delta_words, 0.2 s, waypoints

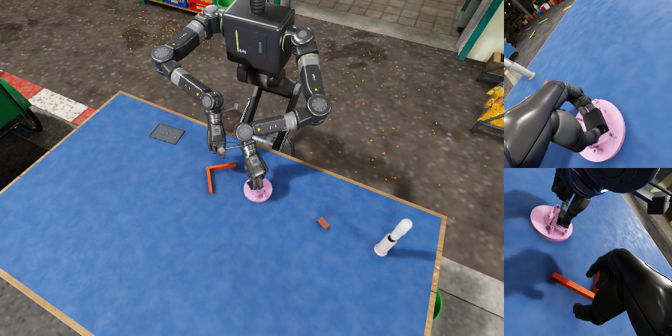R -136 977 798, 0 100 0, 13 0 -99, 32, tips 15 14 124, 15 79 125, 6 43 74, -10 40 66, -21 39 59. L -3 1005 656, 1 100 -3, -47 3 88, 29, tips 15 -26 124, 24 -69 125, 6 -70 125, -10 -43 56, -22 -42 51. Base. Camera 1065, -1 81 59, 100 1 0

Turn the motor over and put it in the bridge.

R open 1t500500500i500500500m500500499r500500499l500500500 L away 2 close 15t501492498i499504499m500503500r500500500l500500500 B500500500
